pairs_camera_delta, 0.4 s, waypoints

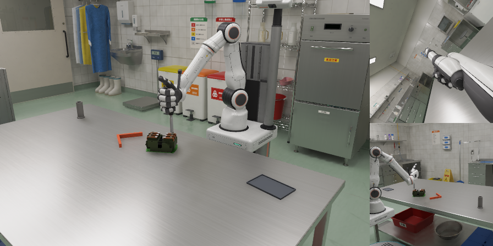R -13 -115 1318, 54 17 -83, -84 13 -52, 0, tips 94 135 113, 31 66 101, 7 65 99, -17 62 93, -41 64 92. Base. Camera 598, -1 -95 -33

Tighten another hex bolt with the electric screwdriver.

position x=+5 y=+4 z=+3 rotation rx=+0.3 ry=-0.3 rz=+1.4 grip=+1 thumb thumb_x=-2 thumb_y=+1 thumb_z=+0 index index_x=+0 index_y=+0 index_z=-3 middle middle_x=+0 middle_y=+1 middle_z=-3 ring ring_x=+0 ring_y=+1 ring_z=-2 little little_x=+0 little_y=+0 little_z=-1 | base forward=+0 left=+0 turn_left=+0.0
